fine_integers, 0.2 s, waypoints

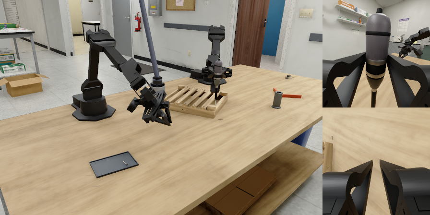R 549 -389 102, 20 52 -83, 47 -79 -38, 13. L 486 -24 220, 66 -74 13, -75 -67 0, 35. Camera 1199 -961 512, -71 59 -37, 64 77 0
54904,-38860,10176,-25514,-5780,-4416,1281,48635,-2406,21998,15892,-7121,18174,3467

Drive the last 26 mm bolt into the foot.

55197,-43219,8418,-26920,-4518,-3264,1300,48635,-2406,22000,15909,-7137,18173,2466
